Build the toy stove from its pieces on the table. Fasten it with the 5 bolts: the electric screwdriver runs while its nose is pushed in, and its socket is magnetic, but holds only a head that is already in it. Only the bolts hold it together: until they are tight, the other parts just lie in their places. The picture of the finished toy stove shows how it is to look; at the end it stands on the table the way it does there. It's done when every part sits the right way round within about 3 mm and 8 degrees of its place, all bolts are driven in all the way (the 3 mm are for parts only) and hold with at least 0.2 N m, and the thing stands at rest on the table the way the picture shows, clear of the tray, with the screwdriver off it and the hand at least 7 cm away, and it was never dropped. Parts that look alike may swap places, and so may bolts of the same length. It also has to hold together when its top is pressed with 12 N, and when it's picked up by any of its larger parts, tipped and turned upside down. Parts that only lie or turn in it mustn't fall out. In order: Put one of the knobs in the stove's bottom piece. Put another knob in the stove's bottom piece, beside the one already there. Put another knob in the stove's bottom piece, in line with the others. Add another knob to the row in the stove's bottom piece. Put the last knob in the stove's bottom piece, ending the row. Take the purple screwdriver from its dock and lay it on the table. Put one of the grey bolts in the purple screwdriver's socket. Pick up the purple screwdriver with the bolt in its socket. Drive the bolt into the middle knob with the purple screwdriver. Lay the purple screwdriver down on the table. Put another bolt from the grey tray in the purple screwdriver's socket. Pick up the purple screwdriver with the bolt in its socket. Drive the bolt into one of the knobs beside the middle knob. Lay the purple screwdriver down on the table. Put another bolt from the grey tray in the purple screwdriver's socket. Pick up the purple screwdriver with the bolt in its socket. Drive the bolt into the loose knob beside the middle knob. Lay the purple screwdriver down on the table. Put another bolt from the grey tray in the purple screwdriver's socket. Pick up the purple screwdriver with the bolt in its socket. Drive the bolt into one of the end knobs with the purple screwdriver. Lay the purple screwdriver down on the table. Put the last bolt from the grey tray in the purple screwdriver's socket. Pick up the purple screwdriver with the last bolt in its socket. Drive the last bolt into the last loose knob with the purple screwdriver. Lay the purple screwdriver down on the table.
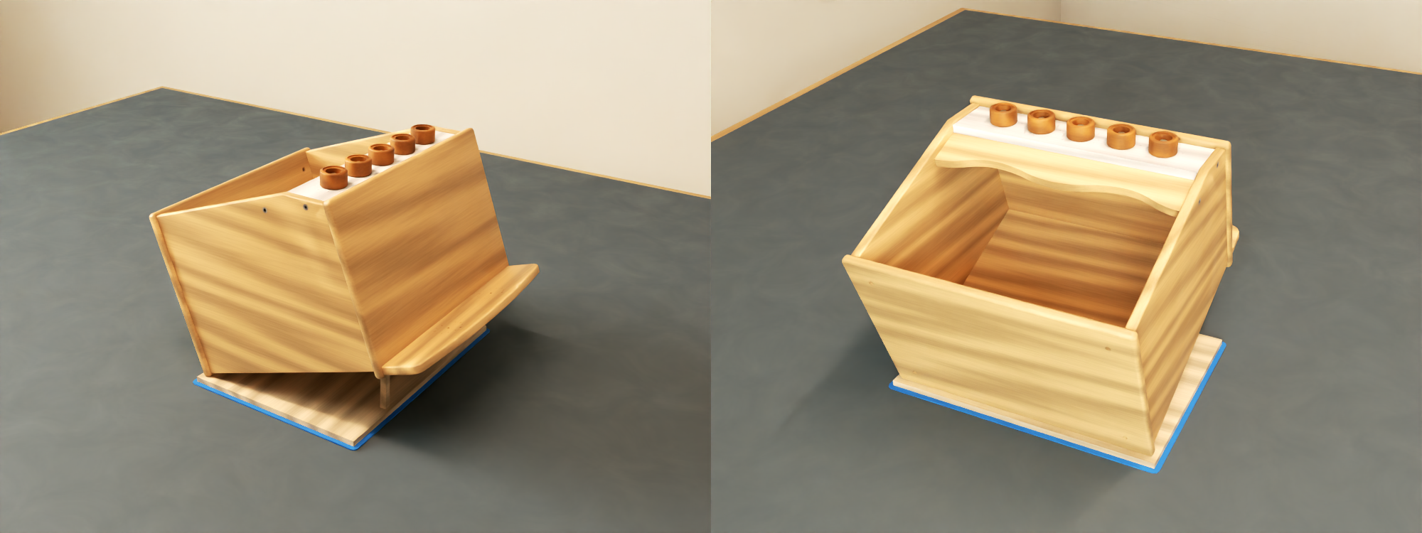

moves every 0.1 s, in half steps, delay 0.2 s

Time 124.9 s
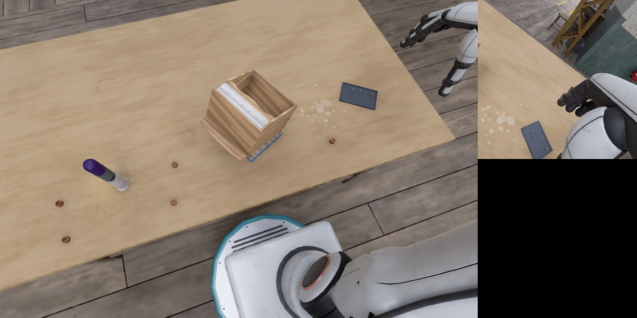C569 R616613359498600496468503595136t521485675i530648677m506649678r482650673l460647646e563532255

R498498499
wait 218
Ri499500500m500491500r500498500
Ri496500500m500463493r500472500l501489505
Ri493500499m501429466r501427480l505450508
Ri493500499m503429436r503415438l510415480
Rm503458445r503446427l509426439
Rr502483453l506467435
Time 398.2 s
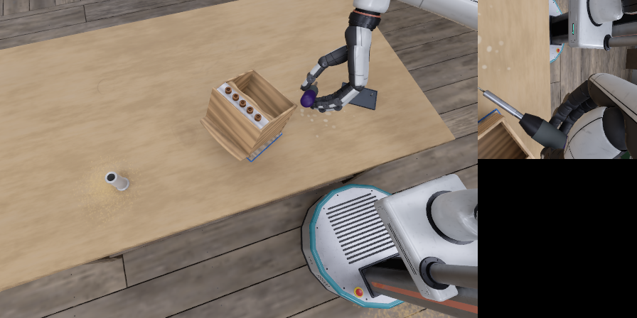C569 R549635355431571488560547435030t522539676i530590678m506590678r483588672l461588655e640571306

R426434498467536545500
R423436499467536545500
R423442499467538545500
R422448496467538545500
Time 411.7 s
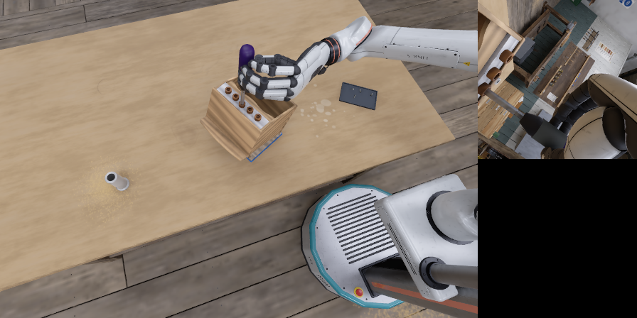C569 R506622355403505522478506403030t521539676i530590678m506589678r483588672l461588655e638572307

R504496493
R505496496r501495498
R506496499
R504496500
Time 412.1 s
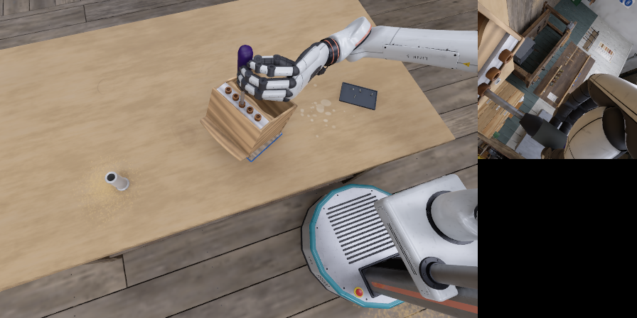C569 R506622355403505523478506403030t521539676i530590678m506589678r482588672l461588655e638572307

Rr500496498
hold
hold
Rr501497499
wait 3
Rr500497499
hold
Rt499526493
R503500499
R503502499
R503506499t499526492
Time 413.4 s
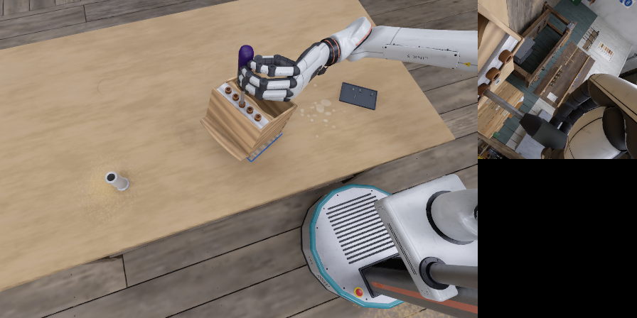C569 R506622355403505523478506403030t521539676i530590678m506589678r483588671l461588655e638572307

hold
hold
hold
hold
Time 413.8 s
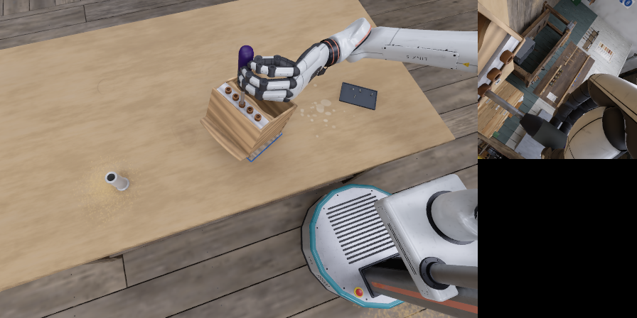C569 R506622355403505523478506403030t521539676i530590678m506589678r483588671l461588655e638572307

R504504498
hold
R503504499
hold
R503506499
hold
R503504499
hold
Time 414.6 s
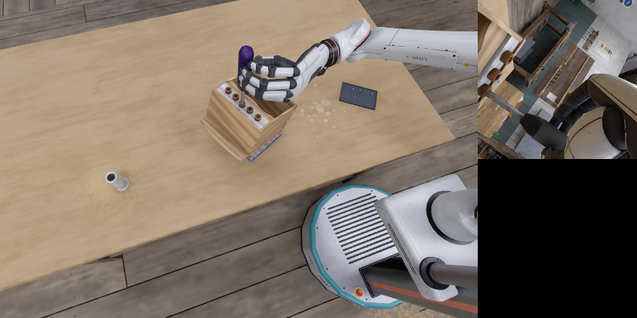C569 R506623355403505523478506403030t521539676i530590678m506589678r483588671l461588655e638572307

R503506499
hold
Rt500526493
hold
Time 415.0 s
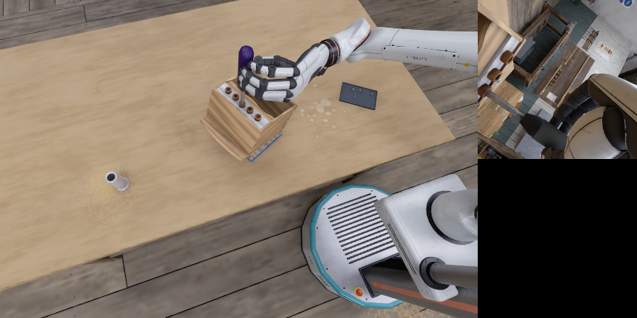C569 R506623355403505523478506403030t521539676i529590678m506589678r483588671l461588655e638572307

Rm500493497
Rt500526492
hold
hold
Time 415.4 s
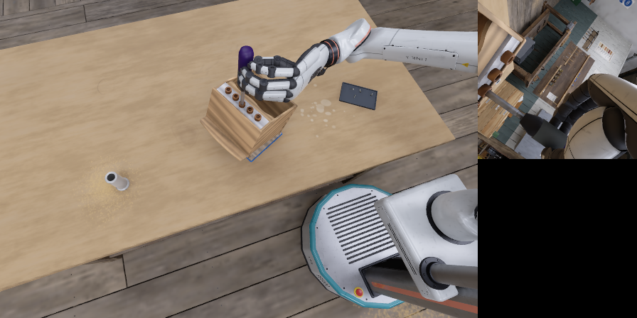C569 R506623355403505523478506403030t521539677i529590678m505589678r483588671l461588655e638572308

hold
hold
hold
R503506499
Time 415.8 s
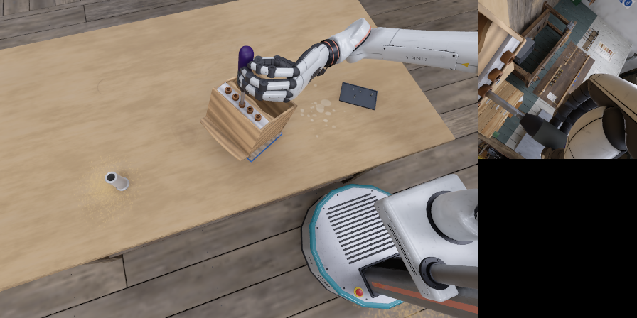C569 R506623355403505523478506403030t521539676i529590678m505589678r483588671l461588655e638572308

hold
hold
hold
hold
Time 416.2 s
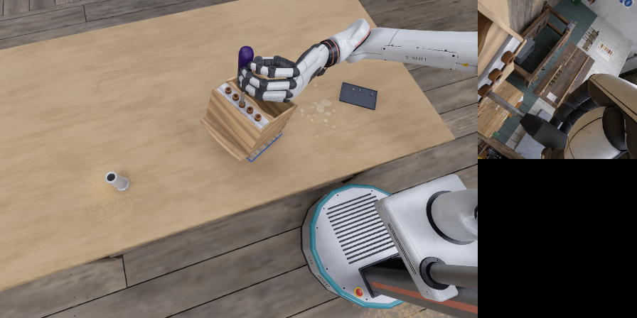C569 R506623355403505523478506403030t521539676i529590678m505589678r483588671l461588655e638572308

R504506498
hold
Rt501526493
Rr500498499
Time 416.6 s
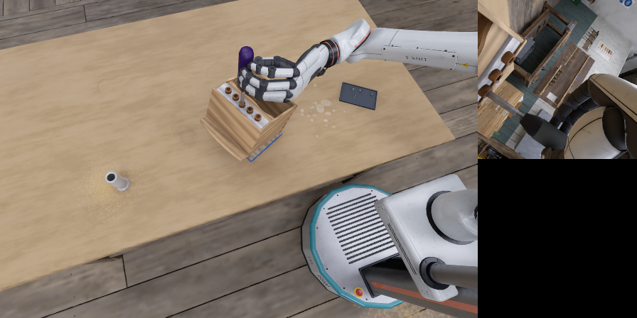C569 R506623355403505523478506403030t521539676i529590678m505589678r483588671l461588655e638572308

hold
R503506499
hold
hold
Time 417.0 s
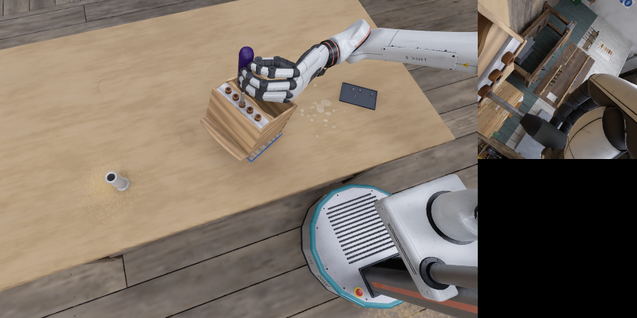C569 R506623355403505523478506403030t521539677i529590678m505589678r482589671l461588655e638572308

Ri500484495
hold
hold
Rt501526492
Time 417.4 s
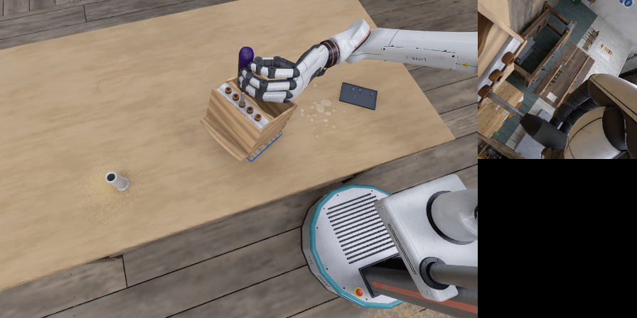C569 R506623355403505523478506403030t521539677i530590678m505589678r482589671l461588655e637572308

hold
hold
hold
Rr500498500
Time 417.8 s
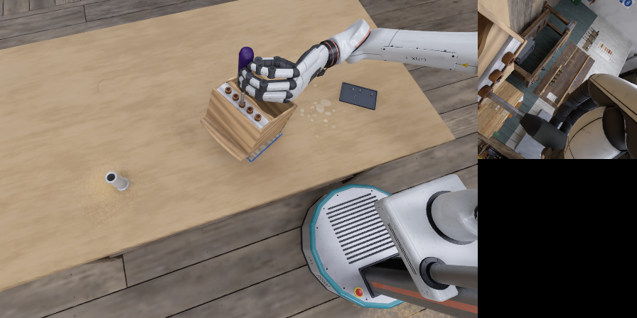C569 R506623355403505523478506403030t521539676i530590678m505589678r482589671l461588655e637572308

R503506499
hold
Rr500497499
hold
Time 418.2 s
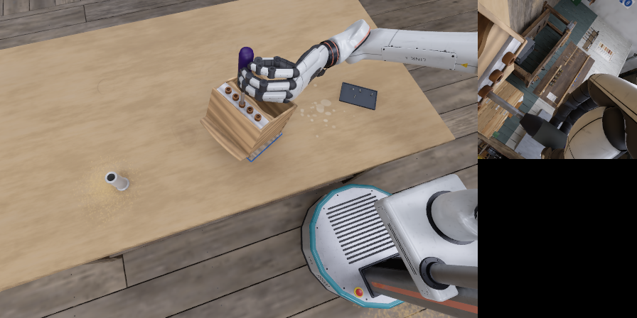C569 R506624355403504523478506403030t521539676i530590678m505589678r482589672l461588655e637572308

hold
R503506499
hold
hold
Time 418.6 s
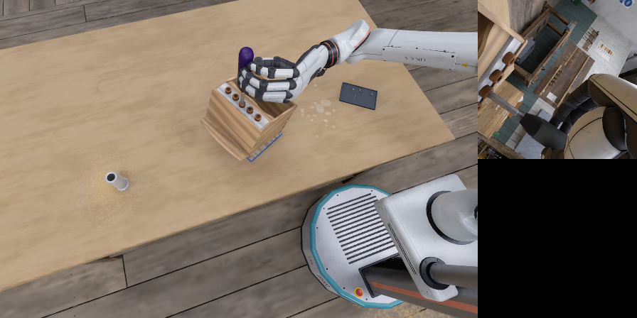C569 R506624355403504523478506403030t521539676i530590678m505589678r482589672l461588655e637572308

hold
R504506498
hold
R503506499
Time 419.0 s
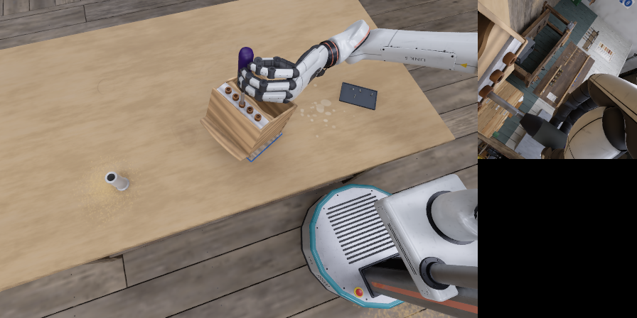C569 R506624355403504523478506403030t521539676i530590678m505589678r482589672l461588655e637573308

hold
hold
hold
hold
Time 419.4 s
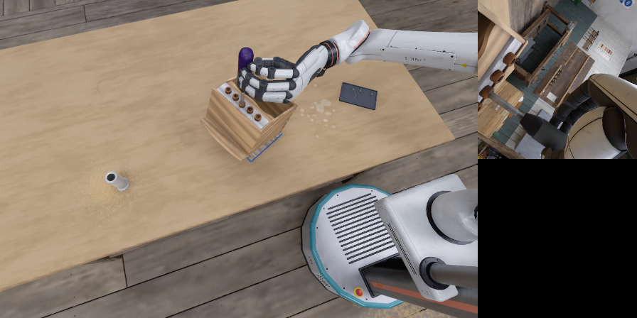C569 R506624355403504523478506403030t521539676i530590678m505589678r482589672l461588655e637573308

Rt502526492
R503506499t502528492m501495499r500499500
hold
hold
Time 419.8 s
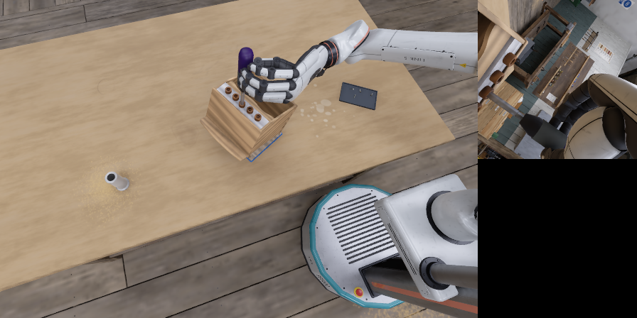C569 R506624355403504522478506403030t521538677i530589678m505589677r482588671l461588655e637573308

hold
hold
hold
hold
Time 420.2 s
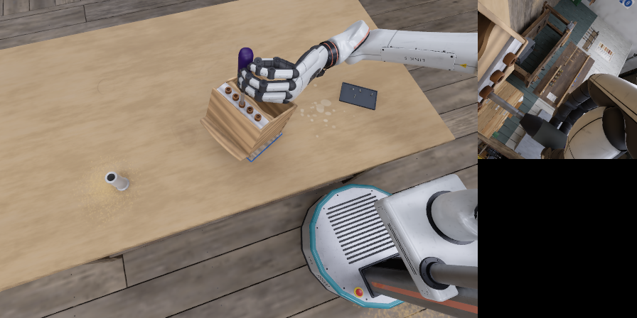C569 R506624355403504523478506403030t521538677i530590678m506589678r482588672l461588655e637573308

hold
hold
hold
hold
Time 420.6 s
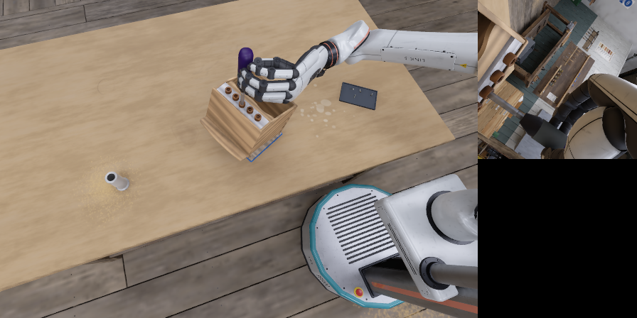C569 R506624355403504523478506403030t521538677i530590678m506589678r482588672l461588655e637573308

hold
hold
hold
hold
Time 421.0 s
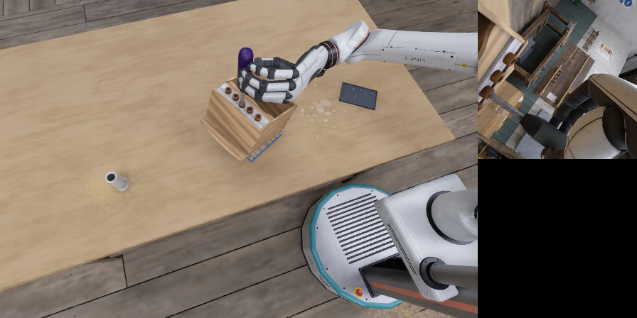C569 R506624355403504523478506403030t521538677i530590678m506589678r482588672l461588655e637573308

hold
hold
hold
hold
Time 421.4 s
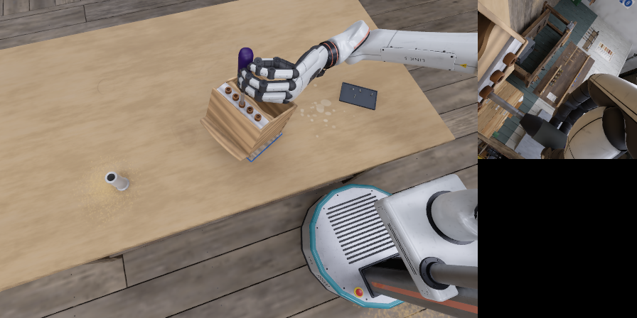C569 R506624355403504523478506403030t521538677i530590678m506589678r482588672l461588655e637573308

hold
hold
hold
hold
